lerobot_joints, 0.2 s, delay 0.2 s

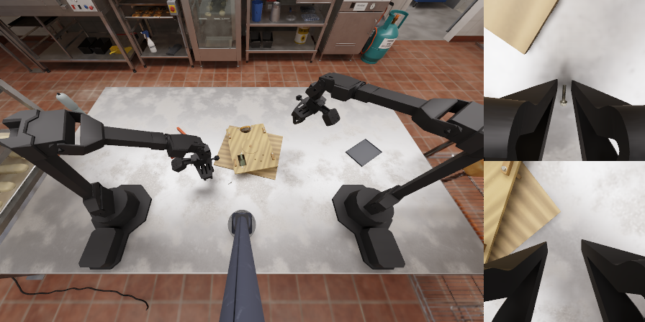R joints 34 5 100 1 65 -7, 399 -239 902, 13 11 -98, 64 -77 0, 30. L joints 63 13 116 0 51 -8, 222 148 772, 0 0 -100, -95 -31 0, 12. Head 0 60. Camera -93 0 1412, 50 0 -87, 0 -100 0
{"right_j1.pos": 33.7, "right_j2.pos": 4.9, "right_j3.pos": 100.3, "right_j4.pos": 1.2, "right_j5.pos": 64.8, "right_j6.pos": -6.6, "right_grip.pos": 46, "left_j1.pos": 63.4, "left_j2.pos": 13.4, "left_j3.pos": 116.0, "left_j4.pos": -0.3, "left_j5.pos": 50.5, "left_j6.pos": -8.2, "left_grip.pos": 19, "pan.pos": 0.0, "tilt.pos": 59.9}

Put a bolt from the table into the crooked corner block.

{"right_j1.pos": 33.7, "right_j2.pos": 4.9, "right_j3.pos": 100.3, "right_j4.pos": 1.2, "right_j5.pos": 64.8, "right_j6.pos": -6.6, "right_grip.pos": 46, "left_j1.pos": 63.6, "left_j2.pos": 13.4, "left_j3.pos": 116.0, "left_j4.pos": 0.0, "left_j5.pos": 50.5, "left_j6.pos": -8.4, "left_grip.pos": 0, "pan.pos": 0.0, "tilt.pos": 59.9}
